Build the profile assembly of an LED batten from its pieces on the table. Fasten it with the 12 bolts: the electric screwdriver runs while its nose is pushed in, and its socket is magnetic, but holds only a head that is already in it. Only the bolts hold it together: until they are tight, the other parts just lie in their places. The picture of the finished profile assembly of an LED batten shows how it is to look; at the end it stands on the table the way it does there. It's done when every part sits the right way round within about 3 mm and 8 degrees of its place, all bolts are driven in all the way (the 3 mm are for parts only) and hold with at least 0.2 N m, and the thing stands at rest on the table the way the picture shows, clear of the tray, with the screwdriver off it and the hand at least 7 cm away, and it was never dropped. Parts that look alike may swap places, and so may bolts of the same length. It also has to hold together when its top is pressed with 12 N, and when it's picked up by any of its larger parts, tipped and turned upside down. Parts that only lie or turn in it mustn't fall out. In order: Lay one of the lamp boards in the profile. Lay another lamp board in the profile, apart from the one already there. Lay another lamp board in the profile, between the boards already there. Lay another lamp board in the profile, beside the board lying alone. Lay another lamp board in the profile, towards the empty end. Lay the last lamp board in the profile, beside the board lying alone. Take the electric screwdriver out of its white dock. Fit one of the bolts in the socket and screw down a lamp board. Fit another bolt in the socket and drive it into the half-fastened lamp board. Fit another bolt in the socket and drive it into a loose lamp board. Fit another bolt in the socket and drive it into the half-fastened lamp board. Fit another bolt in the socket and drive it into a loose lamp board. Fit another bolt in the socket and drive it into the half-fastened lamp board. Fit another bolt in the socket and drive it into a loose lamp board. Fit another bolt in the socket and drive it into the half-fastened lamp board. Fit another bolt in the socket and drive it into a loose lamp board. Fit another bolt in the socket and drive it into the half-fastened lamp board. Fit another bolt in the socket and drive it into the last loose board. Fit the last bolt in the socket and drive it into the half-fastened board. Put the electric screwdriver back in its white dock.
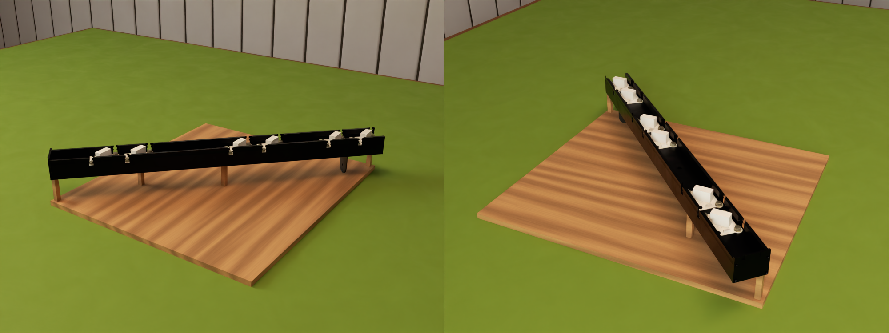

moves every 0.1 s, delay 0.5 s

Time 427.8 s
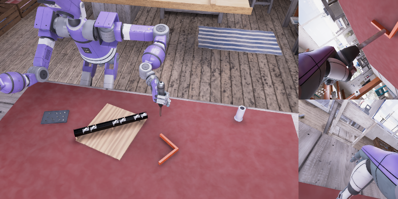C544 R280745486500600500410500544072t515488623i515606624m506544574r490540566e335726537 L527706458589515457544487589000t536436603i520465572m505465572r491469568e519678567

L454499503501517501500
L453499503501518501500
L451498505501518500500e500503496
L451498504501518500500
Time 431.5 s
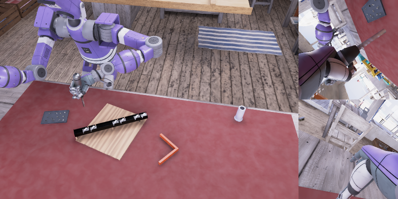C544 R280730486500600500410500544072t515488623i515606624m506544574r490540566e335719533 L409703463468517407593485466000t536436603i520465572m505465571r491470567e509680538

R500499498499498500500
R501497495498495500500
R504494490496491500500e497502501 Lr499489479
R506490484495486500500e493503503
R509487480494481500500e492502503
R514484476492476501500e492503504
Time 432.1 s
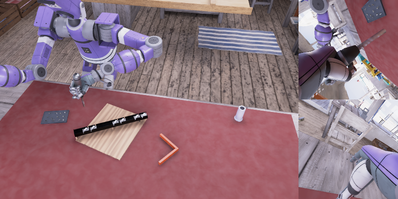C544 R280729486500600500410500544072t515488623i515606624m506544574r490540566e336718532 L409704463468517407593485466000t536436603i520465572m505465571r491470567e509680538

R521482473492472502500e491504505
R529480471493467503500e490505505
R539480472494463504500e489505505
R549482475495459505500e488506507
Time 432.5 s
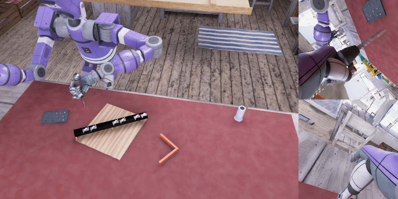C544 R282726481500600495405501532072t515488623i515606624m506544574r490540566e335719532 L409703463468517407593485466000t536436603i520465572m505465571r491470567e509680538

R559486479496455506500e488506508
R565492487498454506500e488506508
R572498496500453507500e488506509
R573506506502454507500e488506509
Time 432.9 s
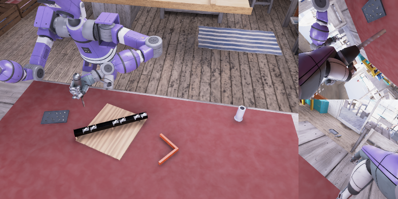C544 R291719469501599485401499490072t515488623i515606624m506544574r490540566e331720534 L409704463468517407593485466000t536436603i520465572m505465571r491470567e509680538

R575512515503453506500e488506509
R569517524505457505500e489506509
R564520532506459504500e490505508
R556521536506463503500e491504508
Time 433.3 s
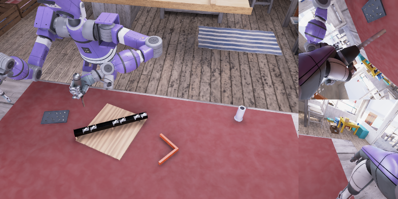C544 R316713460503598481429489431072t515488623i515606624m506544574r490540566e326722537 L409703463468517407593485466000t536436603i520465572m505465571r491470567e509680538

R546520536506467502500e492503507
R537518534506472502500e493503506
R527515529505479501500 Lr498489480
R518510522504485500500e497502504
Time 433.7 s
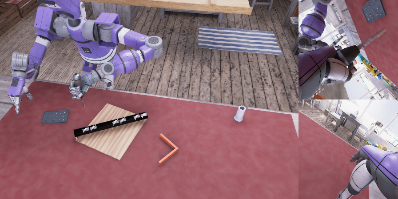C544 R348717466502599488489489401072t515488623i515606624m506544574r490540566e321725541 L409703463468517407593485466000t536436603i520465572m505465571r491470567e509680538

R510505513503492500500
R503501505 Lr499489480
R500500501501499499500
Lm501493481
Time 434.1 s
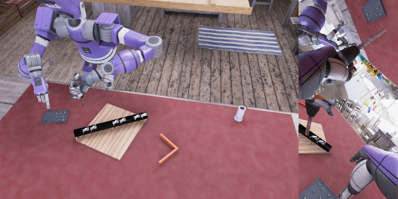C544 R368726482500600497538498408072t515488623i515606624m506544574r490540566e317726544 L409704463468517407593485466000t536436603i520465572m505465571r491470567e509680538

hold
R500500500
R500501500t500506501i500498500
R500506500t500511501i500493502 Lm500493481
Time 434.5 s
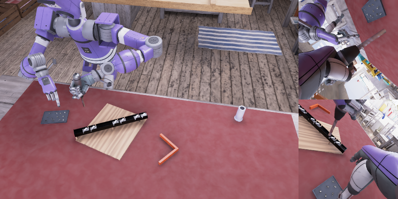C544 R373729488499600501551502414072t515488623i515606624m506544574r490540566e317727545 L409703463468517407593485466000t536436603i520465572m505465571r491470567e509680538

R500514500t500514501i500488502
R500528500t500512496i500485497
R499542500t500511490i500488494
R500548500t501512483i500490488
R501548500t501509486i501489485
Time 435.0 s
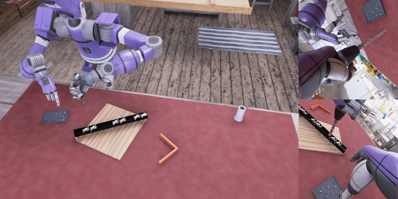C544 R373729488500600502552502414070t515489623i515605624m506544574r490540566e317727545 L409703463468517407593485466000t536436603i520465572m506465571r491470567e509680538

R501536501t501511492i501489489
R500524501t501511497i501490495
R500512500t501511499i501491499
R500504500t501509500i502488500
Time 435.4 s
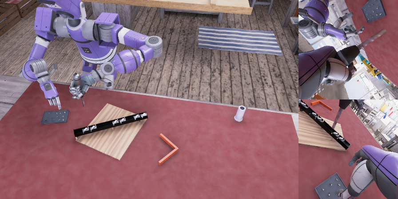C544 R373741488500600502552502414043t515507620i515587622m506544574r490540566e316732551 L409704463468517407593485466000t536436603i520465572m506465571r491470567e509680538

Ri501490500 Lr500489480
Rt500503500i500495500
Rt500505500i500497500
Rt499496499i500497499m500500499r500500499 Lr499489480
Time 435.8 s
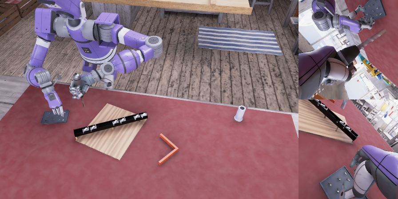C544 R374757488500600502552502414023t517521607i516574608m506544574r490540566e316738559 L409703463468517407593485466000t536436603i520465572m506465571r491470567e509680538

Rt500498498i501495498m500500497r500500497
Rt500499498m500500497
Rm500500497r500500497
Rm500500497r500500497
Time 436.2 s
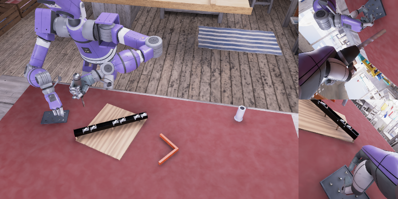C544 R374759488500600502552502414008t518530607i518562608m506544574r490540566e316739559 L409703463468517407593485466000t536436603i520465572m506465571r491470567e509680538

Rt500501500i500499500m500500497r500500497
Rm500500497r500500497 Lm500493481
Rt500501500m500500497r500501497
Rt500501500m500500497
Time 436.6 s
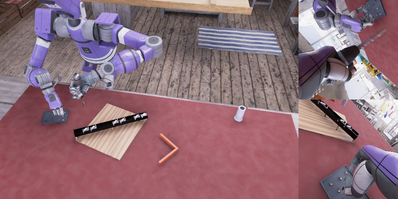C544 R374758488500600502552502414006t517529605i519558606m506544571r490540564e316739559 L409703463468517407593485466000t536436603i520465572m506465571r491470567e509680538

Rm500501498r500501499
Rt500502501i499504502m500500504r500499506
Rr500499506
Rr500499506
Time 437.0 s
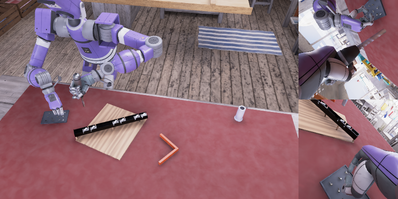C544 R374758488500600502552502414004t517531605i519556606m506544568r490540560e316739559 L409703463468517407593485466000t536436603i520465572m506465571r491470567e509680538

Rt500500501i500501500m500500502r500500503
Rm500500502r500500502
Rm500500502
Rm500500502
